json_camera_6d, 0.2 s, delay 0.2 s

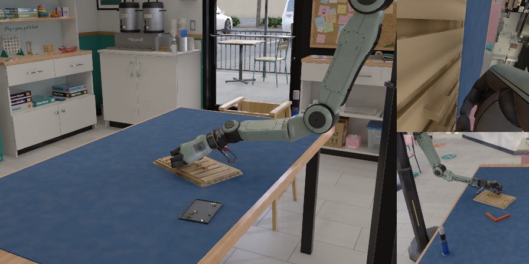R -87 125 1734, -63 36 69, -66 22 -72, 0, tips 22 46 128, 25 67 130, 8 53 84, -13 50 75. Base. Camera 637, -1 -96 -28
{"arm": {"position": [-0.087, 0.125, 1.734], "rotation": [0.406, 0.908, -0.099, -0.662, 0.218, -0.717], "gripper": 0.000, "thumb": [0.022, 0.046, 0.128], "index": [0.025, 0.067, 0.130], "middle": [0.008, 0.053, 0.084], "ring": [-0.013, 0.050, 0.075]}, "base": [0.000, 0.000, 0.000]}

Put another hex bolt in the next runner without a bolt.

{"arm": {"position": [-0.086, 0.127, 1.734], "rotation": [0.406, 0.908, -0.100, -0.662, 0.218, -0.717], "gripper": 0.000, "thumb": [0.023, 0.047, 0.128], "index": [0.025, 0.066, 0.130], "middle": [0.008, 0.053, 0.085], "ring": [-0.013, 0.050, 0.075]}, "base": [0.000, 0.000, 0.000]}
